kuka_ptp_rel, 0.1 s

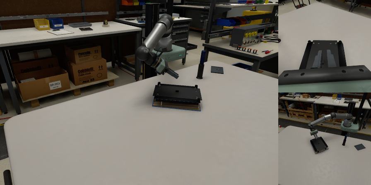R joints 39 68 -30 53 80 96 55, 591 -406 159, 54 64 -55, 77 -64 1, 13. Torso joints 495. Base. Camera 1293 -1176 576, -72 53 -46, 59 81 1

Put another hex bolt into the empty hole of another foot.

PTP_REL {A1 -2.64, A2 0.08, A3 -1.12, A4 -1.87, A5 -4.58, A6 2.00, A7 -2.83}
